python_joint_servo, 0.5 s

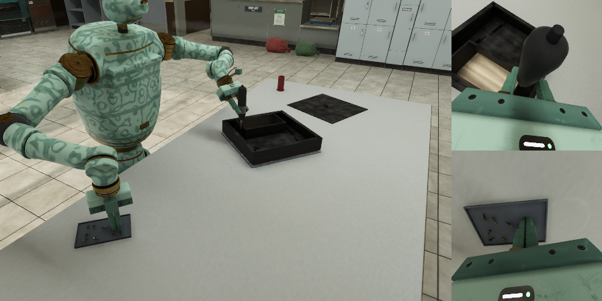R joints 56 72 -53 91 107 -99 82, 479 -481 775, 0 0 -100, 59 81 0, 2. L joints 80 56 -76 130 58 -80 85, 549 175 904, 71 -22 -67, -29 -96 1, 35. Torso joints 226. Base. Camera 1086 -910 1407, -43 75 -50, 87 49 0
right.servo_j([0.979, 1.250, -0.917, 1.591, 1.864, -1.733, 1.435])
right.gripper.move(0.002)
left.servo_j([1.393, 0.984, -1.335, 2.273, 1.004, -1.388, 1.489])
left.gripper.move(0.035)
torso.move(0.226)
base.move(0.000, 0.000, 0.000)

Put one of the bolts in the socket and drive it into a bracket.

right.servo_j([0.977, 1.249, -0.918, 1.589, 1.861, -1.730, 1.433])
right.gripper.move(0.000)
left.servo_j([1.391, 0.977, -1.335, 2.268, 1.008, -1.395, 1.488])
left.gripper.move(0.000)
